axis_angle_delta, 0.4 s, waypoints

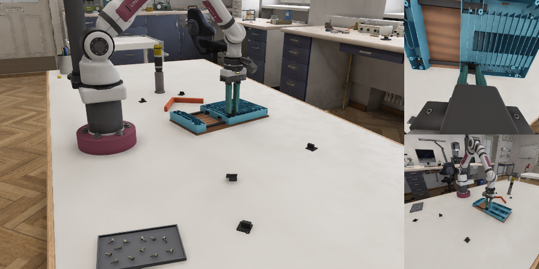R 418 8 813, 0 0 -100, 98 22 0, 17. Camera -106 -1009 1186, 35 86 -38, 93 -38 0

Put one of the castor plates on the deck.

position: 0.0 -0.1 -0.3; gripper: 1.4
